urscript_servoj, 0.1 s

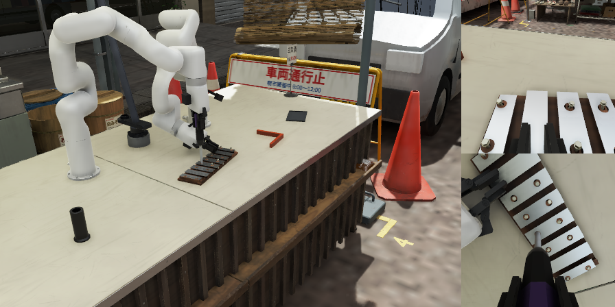R joints 22 1 20 122 -1 57 -27, 401 -18 191, 0 -1 -100, 94 -35 0, 28. L joints 76 21 -6 148 -90 65 168, 359 91 41, 90 24 -37, 26 -97 0, 13. Camera 1492 -1143 757, -58 70 -41, 78 63 -3
servoj([0.3907, 0.0159, 0.3546, 2.1342, -0.0130, 0.9920, -0.4650]) # right
rq_move(174) # right
servoj([1.3280, 0.3608, -0.1061, 2.5905, -1.5622, 1.1422, 2.9377]) # left
rq_move(218) # left

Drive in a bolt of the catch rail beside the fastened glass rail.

servoj([0.3897, 0.0181, 0.3536, 2.1508, -0.0096, 0.9718, -0.4581]) # right
rq_move(255) # right
servoj([1.3201, 0.3736, -0.1082, 2.5905, -1.5774, 1.1197, 2.9490]) # left
